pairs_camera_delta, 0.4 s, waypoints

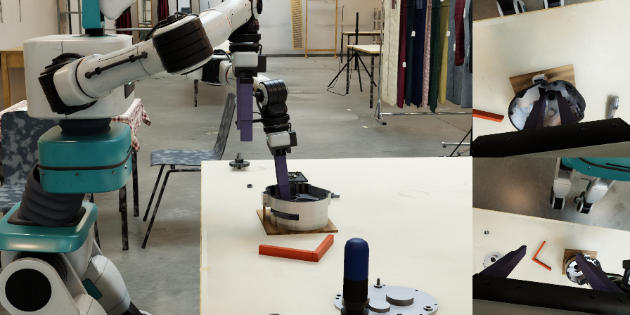R 17 -60 1466, 1 98 21, -5 -21 98, 128. L 120 93 1719, 13 97 21, -5 -21 98, 27. Base. Camera 519, -1 -98 -21

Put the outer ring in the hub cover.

R: rotation rx=+0.0 ry=+0.0 rz=+0.0 | L: position x=-3 y=+2 z=-1 grip=-9
